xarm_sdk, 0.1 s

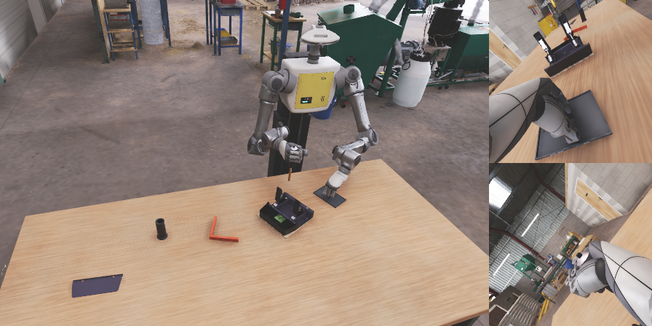R 634 -261 1101, 57 82 1, 82 -57 3, 0, tips 22 62 116, 21 39 76, 6 37 75, -10 34 69. L 568 -62 767, -7 -5 -100, -54 84 -1, 5, tips 17 -36 122, 18 -66 124, 7 -47 80, -11 -44 72. Base. Camera 1684 -879 1892, -78 24 -58, 27 96 4
right.set_servo_cartesian([633.7, -260.6, 1101.3, 63.5, -88.1, 171.7])
right.set_gripper_position(0)
right.move_thumb(22.0, 61.7, 116.1)
right.move_index(21.2, 38.8, 75.8)
right.move_middle(5.5, 37.5, 75.2)
right.move_ring(-10.0, 33.9, 69.1)
left.set_servo_cartesian([568.4, -61.9, 767.2, -179.7, -5.2, -147.4])
left.set_gripper_position(38)
left.move_thumb(17.2, -35.7, 122.1)
left.move_index(18.3, -66.2, 123.7)
left.move_middle(6.9, -46.9, 80.4)
left.move_ring(-10.6, -43.7, 71.6)
base.move(0.0, 0.0, 0.0)

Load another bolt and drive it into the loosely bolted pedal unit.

right.set_servo_cartesian([633.5, -260.6, 1101.8, 75.1, -88.2, 160.2])
right.move_thumb(23.2, 68.7, 111.9)
right.move_index(22.6, 46.8, 60.8)
right.move_middle(5.2, 46.5, 63.2)
right.move_ring(-10.8, 44.9, 60.0)
left.set_servo_cartesian([568.5, -62.5, 766.1, -179.6, -5.2, -147.4])
left.set_gripper_position(33)
left.move_thumb(16.9, -35.9, 122.7)
left.move_index(18.2, -64.9, 123.6)
left.move_middle(6.8, -46.4, 80.3)
left.move_ring(-10.6, -43.8, 71.1)
base.move(0.0, 0.1, 0.0)
